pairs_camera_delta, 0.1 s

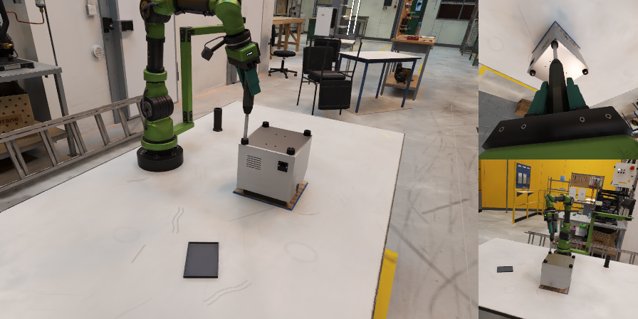R 34 -200 892, 27 78 56, -45 -42 79, 33. Camera 563, 5 -89 -45

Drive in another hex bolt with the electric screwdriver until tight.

position x=-1 y=+3 z=+1 rotation rx=+0.0 ry=-0.1 rz=+0.2 grip=-33
